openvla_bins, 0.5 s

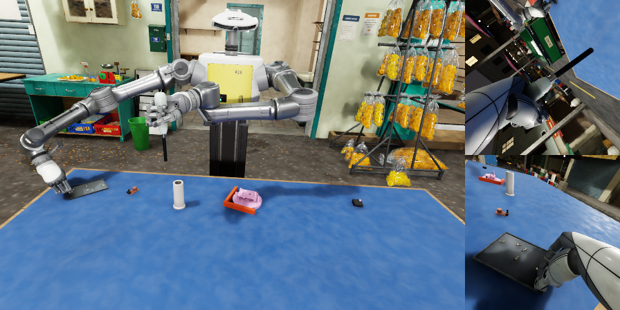R -672 151 1059, 17 77 61, 64 39 -66, 0, tips 19 44 122, 20 56 123, 7 48 68, -11 47 60. L -211 -88 699, -12 48 -87, 99 -3 -15, 0, tips 19 -52 133, 17 -65 134, 7 -43 81, -10 -38 75. Base. Camera 628, 5 -90 -43

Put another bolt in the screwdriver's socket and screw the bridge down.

129 129 129 128 128 128 2 127 123 128 127 133 128 128 127 135 128 126 134 128 128 128 128 128 128 0 128 128 128 128 128 128 128 128 128 128 128 128 128 128 128
